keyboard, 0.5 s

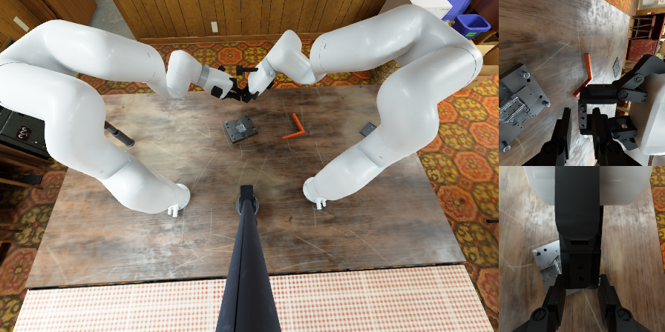R -10 581 574, -57 82 -3, -5 0 100, 38. L -53 577 571, 81 59 4, 59 -81 3, 24. Camera 782, 0 93 36, 100 0 0

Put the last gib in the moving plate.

R> x38 L> d1 f1 x24
